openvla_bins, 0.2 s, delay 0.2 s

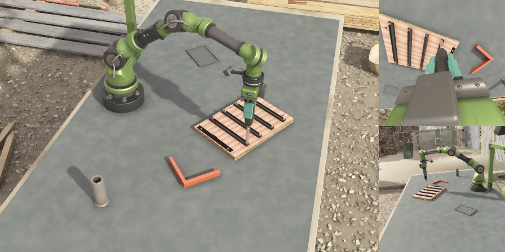R 201 -49 1609, 0 74 67, -34 63 -70, 30. Camera 1203, -2 -75 -66

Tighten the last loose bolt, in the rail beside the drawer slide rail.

128 126 126 128 128 128 1
